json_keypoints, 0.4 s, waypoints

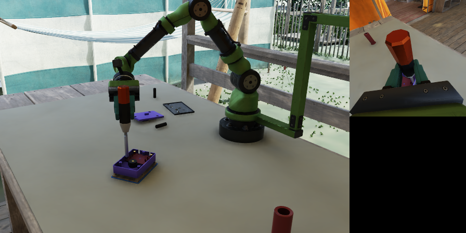R 481 -12 175, 39 78 -49, 89 -45 -1, 33. Camera 923 906 548, -53 -77 -35, -83 56 1
{"arm": {"points": [433.4, -105.4, 233.0, 457.0, 0.2, 174.9, 504.0, -23.6, 174.6]}}

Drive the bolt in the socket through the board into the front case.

{"arm": {"points": [435.5, -102.9, 233.2, 463.8, -0.3, 173.8, 501.8, -19.6, 173.8]}}
